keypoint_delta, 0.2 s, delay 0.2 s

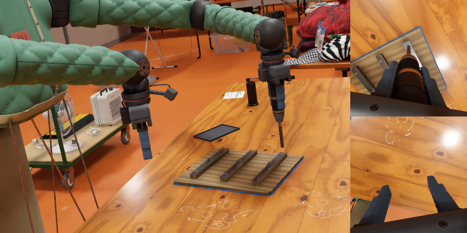R -139 434 1207, 0 100 0, 13 0 -99, 60. L 236 450 1486, 0 100 1, 29 1 -96, 35. Camera 635, -4 29 96, 99 15 0

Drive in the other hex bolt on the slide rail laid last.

R500500500499500500499500500 L500500500496500509502500491
